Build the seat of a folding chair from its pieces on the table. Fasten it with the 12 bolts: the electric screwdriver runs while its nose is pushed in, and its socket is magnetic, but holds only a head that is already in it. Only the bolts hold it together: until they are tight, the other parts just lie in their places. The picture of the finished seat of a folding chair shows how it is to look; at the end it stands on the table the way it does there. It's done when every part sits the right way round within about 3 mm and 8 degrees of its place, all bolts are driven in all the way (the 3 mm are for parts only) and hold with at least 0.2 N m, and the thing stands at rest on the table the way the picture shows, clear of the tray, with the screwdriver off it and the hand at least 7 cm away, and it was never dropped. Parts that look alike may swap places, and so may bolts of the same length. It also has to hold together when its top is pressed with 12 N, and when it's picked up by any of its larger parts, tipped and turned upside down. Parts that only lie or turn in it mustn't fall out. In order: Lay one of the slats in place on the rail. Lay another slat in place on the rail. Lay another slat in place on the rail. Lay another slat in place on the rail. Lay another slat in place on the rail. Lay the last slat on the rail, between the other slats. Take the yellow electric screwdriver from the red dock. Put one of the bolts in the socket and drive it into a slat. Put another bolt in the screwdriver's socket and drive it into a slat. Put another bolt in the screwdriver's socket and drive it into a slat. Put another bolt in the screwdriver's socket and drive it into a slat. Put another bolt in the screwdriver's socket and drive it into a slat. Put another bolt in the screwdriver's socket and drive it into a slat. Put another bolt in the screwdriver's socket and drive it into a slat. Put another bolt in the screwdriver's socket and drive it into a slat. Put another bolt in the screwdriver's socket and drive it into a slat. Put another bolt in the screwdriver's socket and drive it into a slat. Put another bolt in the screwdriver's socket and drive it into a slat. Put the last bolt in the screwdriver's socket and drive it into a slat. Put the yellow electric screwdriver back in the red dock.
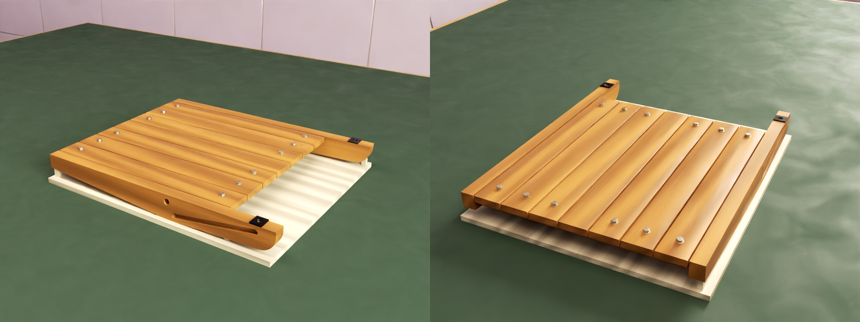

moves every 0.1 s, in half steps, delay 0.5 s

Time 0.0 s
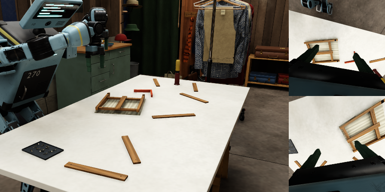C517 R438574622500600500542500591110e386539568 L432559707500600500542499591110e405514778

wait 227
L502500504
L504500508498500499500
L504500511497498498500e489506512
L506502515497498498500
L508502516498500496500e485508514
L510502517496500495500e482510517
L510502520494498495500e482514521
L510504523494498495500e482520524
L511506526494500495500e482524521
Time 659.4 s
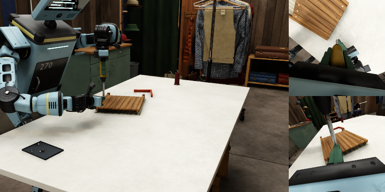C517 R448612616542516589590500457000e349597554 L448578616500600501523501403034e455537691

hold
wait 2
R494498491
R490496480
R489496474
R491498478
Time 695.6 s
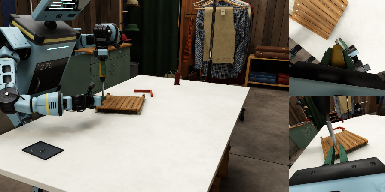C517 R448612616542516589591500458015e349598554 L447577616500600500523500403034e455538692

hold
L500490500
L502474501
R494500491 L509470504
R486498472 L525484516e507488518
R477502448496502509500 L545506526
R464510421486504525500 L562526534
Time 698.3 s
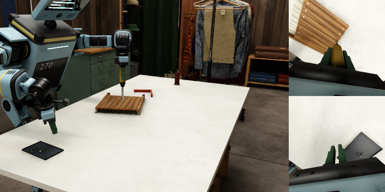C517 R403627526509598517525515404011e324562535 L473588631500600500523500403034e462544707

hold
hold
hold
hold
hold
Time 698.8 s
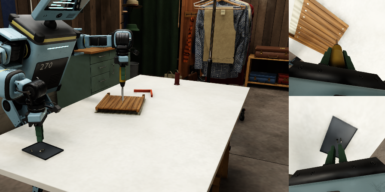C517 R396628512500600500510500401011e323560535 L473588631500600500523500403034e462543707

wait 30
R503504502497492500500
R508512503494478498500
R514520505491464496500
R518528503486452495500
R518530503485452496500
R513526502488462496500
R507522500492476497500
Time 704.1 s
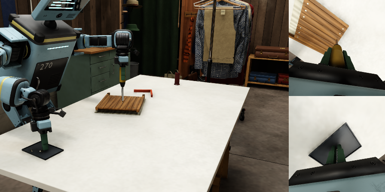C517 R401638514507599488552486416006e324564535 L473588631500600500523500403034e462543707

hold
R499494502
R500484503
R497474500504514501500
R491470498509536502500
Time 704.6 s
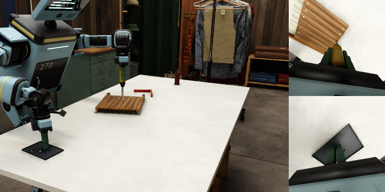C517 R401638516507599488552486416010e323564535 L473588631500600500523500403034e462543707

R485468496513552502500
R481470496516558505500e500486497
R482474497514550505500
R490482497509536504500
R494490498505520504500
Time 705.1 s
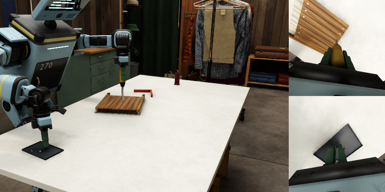C517 R400634516506599490545488412010e322562535 L473588631500600500523500403034e462543707

hold
hold
hold
hold
hold
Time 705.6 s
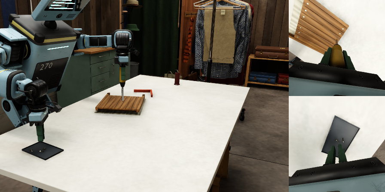C517 R396628515500600500504500400010e323560535 L473588631500600500523500403034e462543707

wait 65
R500500500500498500500
R501500498500484500500
R501500496501468498500
R501500496501450498500
R500500493500438500500
R502500494500440500500
R504500495500448500500
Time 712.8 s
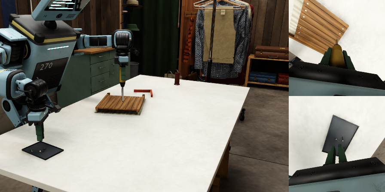C517 R396628515499600500512500401010e323560535 L473588631500600500523500403034e462543707

R504498498500464500500
R503498500500478500500
hold
hold
hold
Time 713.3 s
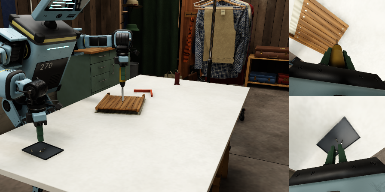C517 R397628513500600500558500419010e323561535 L473588631500600500523500403034e462543707

hold
hold
hold
hold
hold
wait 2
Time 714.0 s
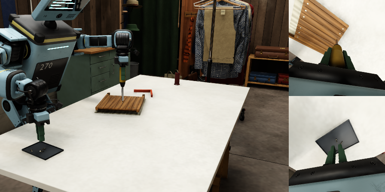C517 R397627513500600500563500422010e324561535 L473588631500600500523500403034e462543707

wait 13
R500502500
R505514504
R510528507e512504501
R510540510
R508540509
R505534506
R502522501
R500514500
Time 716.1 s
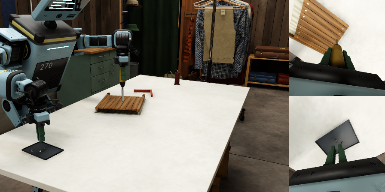C517 R398630514500600500563500423010e325562535 L473588631500600500523500403034e462543707

R500508500
hold
hold
R500500500500498500496
hold
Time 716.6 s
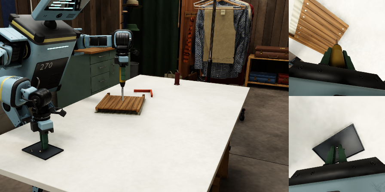C517 R399638515500600500563500423010e327564535 L473588631500600500523500403034e462543707

hold
hold
hold
R502500504
R506500509
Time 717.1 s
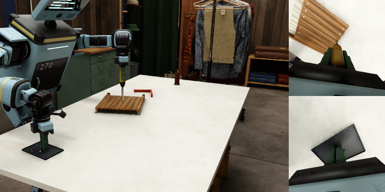C517 R399639515500600500564500423007e327565535 L473588631500600500523500403034e462543707

R506500509
R504500505
hold
R502500501500500500504
hold
R500498500
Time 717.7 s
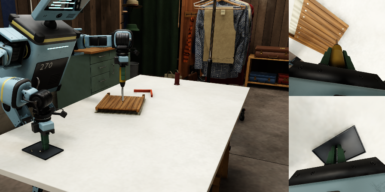C517 R400639517500600500564500423006e328565535 L473588631500600500523500403034e462543707

R500486500
R498474499
R494460495
R486452492
R487460490
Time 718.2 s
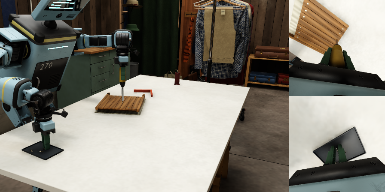C517 R401639517500600500564500423010e328565535 L473588631500600500523500403034e462543707

R490474493
hold
hold
R500500500
R500500500
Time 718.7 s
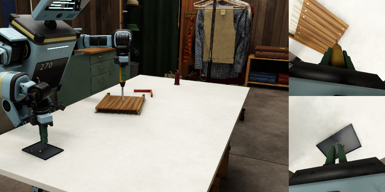C517 R398628515500600500564500423010e325561535 L473588631500600500523500403034e462543707

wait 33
R500508500 L500504500
R498522499 L500514503
R498536496500498500500 L502522504
R500540497 L502522501
R498538499498498499500 L501520498
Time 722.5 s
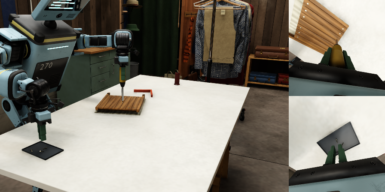C517 R398627515500600500564500423010e324561535 L473588631500600500523500403034e462543707

R498526499498498499500e503502500 L501516498
R500516500 L500510500
R502510501 L500506500
L500504500
R500502500 L500506500
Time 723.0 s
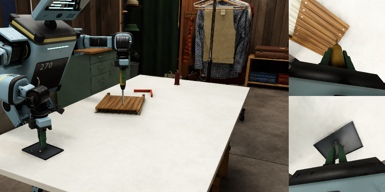C517 R398637514500600499565500424010e325564535 L473594631500600500523500403034e462546707

L500504500
L503504500
hold
hold
L499498502
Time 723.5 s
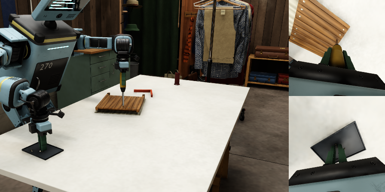C517 R398639514500600499565500424010e326564535 L473596631500600500523500403034e462548707

R500500500
hold
L500500500
hold
hold
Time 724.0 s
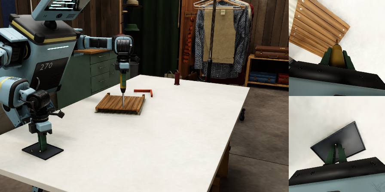C517 R398639514500600499565500424011e326564535 L473597631500600500523500403034e462548707

hold
hold
hold
hold
hold
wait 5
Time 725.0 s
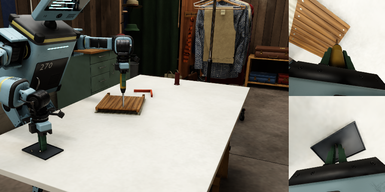C517 R398639514500600499565500424011e326564535 L473597631500600499523500403034e462548707

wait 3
R500500500500500500490
L498502499
L498506499
L498508499
L498510499
L500510500
L500510500
hold
R500496500
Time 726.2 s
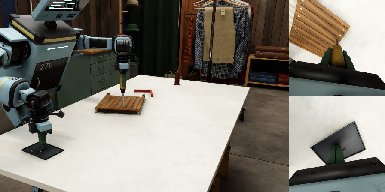C517 R398639514500600499565499424002e326564535 L473597631500600500523500403034e462549707

R501476498 L500510500
R505456504503500500500
R514450525510498497500
R523456550516494492500
R537470570524492488500
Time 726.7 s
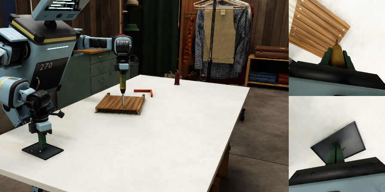C517 R398639515500600499565500424002e326564535 L473598631500600500523500403034e462549707

R545484583531490486500
R546492592532488484500e512506501
R545490593532490481500
R543486592532490481500 L500508500
R543484592532490481500
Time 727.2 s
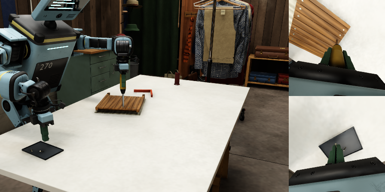C517 R403627524506599511568504427002e325562535 L473598631500600500523500403034e462549707

R545486591532490481500 L500510500
R545488591530492480500
R544486588531492478500 L500510500
R544484588531492478500e518522509
R543482582530492477500
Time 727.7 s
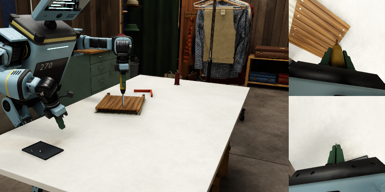C517 R414625547517591537575512435002e328565535 L473598631500600500523500403034e462549707

R543482582530492477500
R541484585530494477500 L500510500
R540484587530494477500
R540482587530494477500
R543482587528496476500
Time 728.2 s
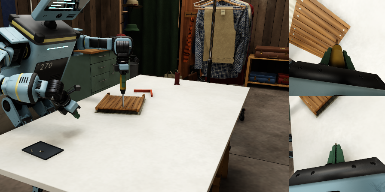C517 R426620571529572563583513446002e333572538 L473598631500600500523500403034e462549707

R544484585528496476500e534548531 L500510500
R545488581527496478500 L499510502
R539490571524498481500
R530490560520500483500
R520492540515500486500 L500510500
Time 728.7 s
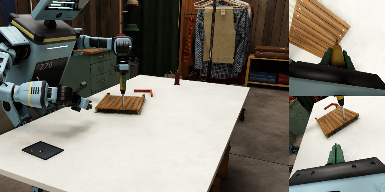C517 R437615595537545581589509454002e341584543 L473599631500600500523500403034e462549707

R511494526509500492500
R506498512 L500510500
hold
L500510500
hold
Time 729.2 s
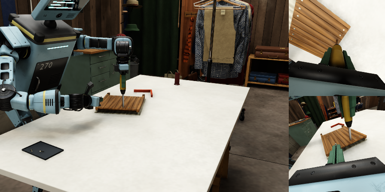C517 R447612615541517589591501458002e348596553 L473599631500600499523499403034e462549707

L500510500
hold
hold
hold
L500510500
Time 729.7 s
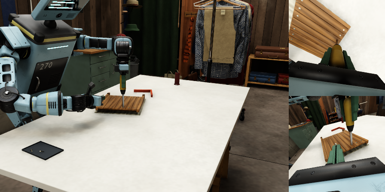C517 R448612617542516590591500458002e349597554 L473599631500600500523499403034e462549707

hold
hold
hold
hold
hold
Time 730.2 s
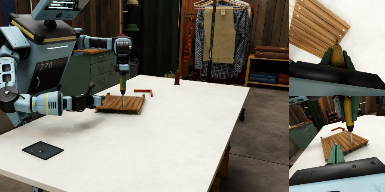C517 R448612617542516590591500458002e349597554 L473599631500600500523500403034e462549707

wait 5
L500508500
L500500500500496500500
L500494500500494500500
L500490500500490500500
L501486498500488500500
hold
L500492500500498500500
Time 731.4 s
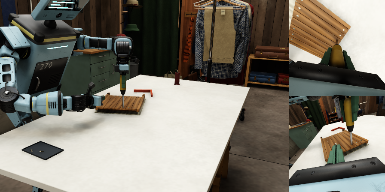C517 R448612617542516590591500458002e349597554 L473599631500600500523500403034e462549707

hold
hold
L500498500
hold
hold
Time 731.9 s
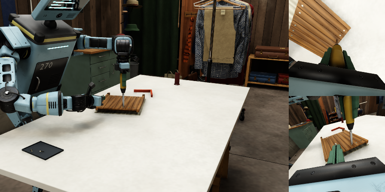C517 R448612617542516590591500458002e349597554 L473597631500600500530500405034e462548707

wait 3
L500494500
L498476499
L496460499
L488458493e498474493
L475464486500502500500
L455460477500504500500
L440448470500506500500
L436440465500506500500
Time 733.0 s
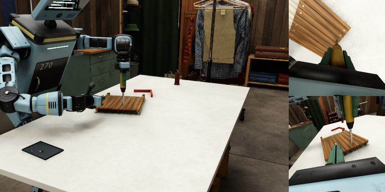C517 R448612617542516590591500458002e349597554 L473592631500600500530500405034e462546707

L436440462500506500500
L436442465500504500500e477464460
L438450469500504500500
L455468477500504500500
L472494487
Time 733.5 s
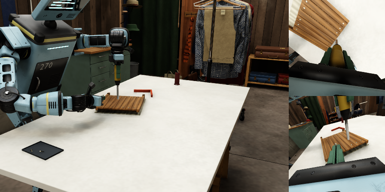C517 R448612617542516590591500458002e349597554 L461580624500600500527500404034e459539700

L489502494
L498508499
L501512498
L500516500
L498516499
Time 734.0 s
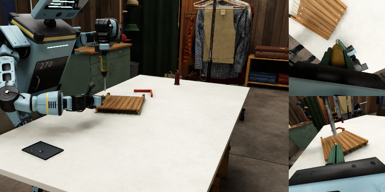C517 R448612617542516590591500458002e349596554 L447570617500600500523500403034e454533692

L500514500
L500510500
L500510500
L500510500
L500510500
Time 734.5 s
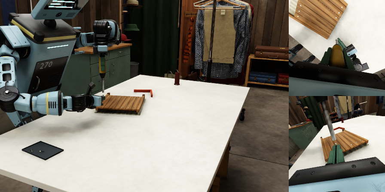C517 R448612617542516590591500458002e349596554 L447574616500600500523500403034e455536691

L500510500
L500512500
L500512500
L500512500e503500502
Re502504494 L500512500
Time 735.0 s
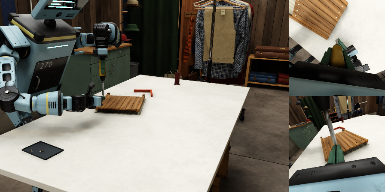C517 R448612617542516589591501458002e349596554 L447577616500600500523500403034e455537692

L499510502
R501488498
hold
hold
R500494500 L500506500
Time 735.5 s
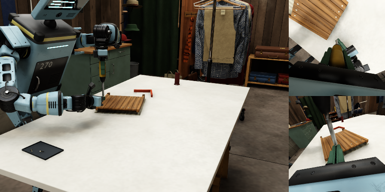C517 R448613617542516589591501458002e349598553 L447579616500600500524500403034e455538692

L500502500
L500498500
L498498499499502502500
hold
hold
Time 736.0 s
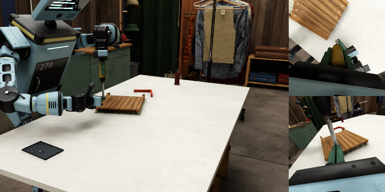C517 R448612617542516589591500457002e349596553 L447578616501600500524500403034e455537692

hold
hold
hold
hold
hold
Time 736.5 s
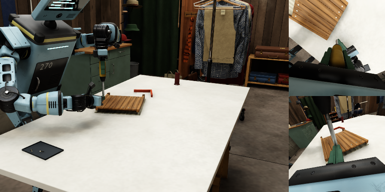C517 R448612617542516589591500458001e349596553 L447577616500600500523500403034e455536692

hold
hold
hold
hold
R500498500501500498515
R500498500501500498513
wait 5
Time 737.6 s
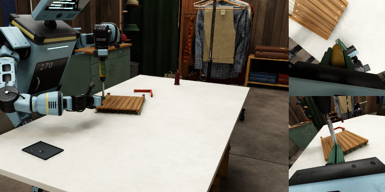C517 R448612616542516589591500458015e349597553 L447578616499600500523500403034e455537692

hold
hold
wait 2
L500486500
L500472503
R494498485 L506482515
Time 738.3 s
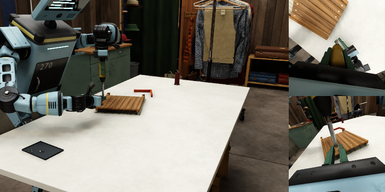C517 R448612617542515590591500458015e349597553 L447578616500600499523499403034e455537692

R485496466497498498500 L517506530
R477502443482496491500 L528532546
R472510427466492482500 L533548552
R467516418456488475500 L530548550
R461518419450486473503e467456468 L525538544
R458518419449482475500 L516526532
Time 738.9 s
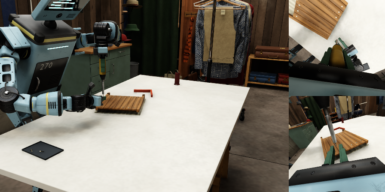C517 R446611613542516590591499458015e347596552 L449576619500600499523499403034e457536695

R459518417451478476496 L510516520
R461518416452476477500 L506508509
R461514416452474477500
R459514417453472480500
R459512415453470483500
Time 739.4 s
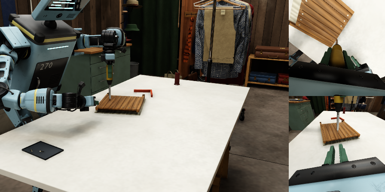C517 R438614594539539583591468472018e339586544 L456586631500600499523499403034e462543708

R460514413455466484500e485466486
R464514411455464487497
R465514414457462488507
R464514418457460491500
R463514415458460493500
